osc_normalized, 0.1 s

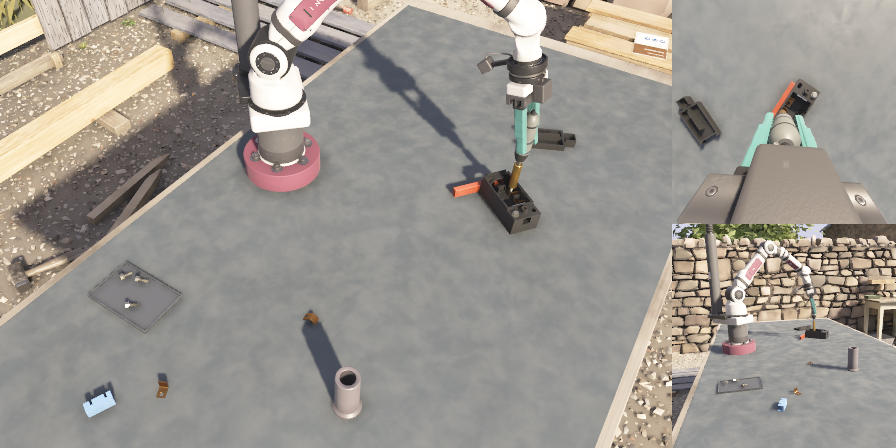R 464 -199 159, 16 -20 -97, -81 -59 -2, 30. Camera -66 -1007 880, 13 67 -73, 98 -18 0

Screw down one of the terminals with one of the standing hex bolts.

[0.000, 0.000, -0.010, 0.000, 0.000, 0.000, 1.00]
